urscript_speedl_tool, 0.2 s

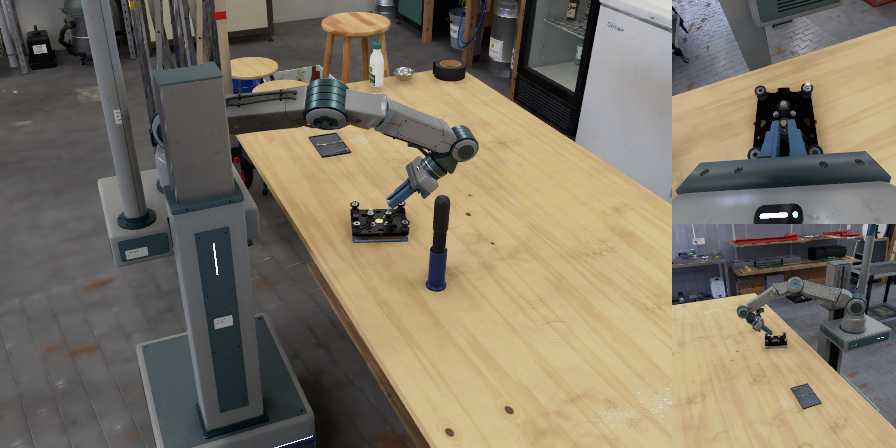R 132 919 1546, -72 69 -4, -7 -1 100, 11. Base. Camera 1006, -1 54 84, 100 1 0

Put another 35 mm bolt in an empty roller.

speedl(in_tool([-0.010, -0.002, 0.010, 0.00, 0.00, 0.00]), a=5)
rq_move(255)
set_base([0.000, 0.000, 0.00])
